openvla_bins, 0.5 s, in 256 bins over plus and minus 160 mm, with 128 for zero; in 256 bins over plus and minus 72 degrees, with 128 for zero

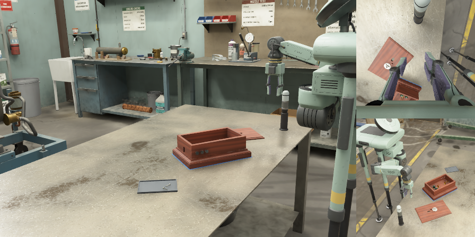R 501 -141 1776, 4 96 28, 78 14 -60, 43. Base. Camera 1359, -3 -96 -27

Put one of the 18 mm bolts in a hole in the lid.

64 163 69 126 89 117 79 128 128 128
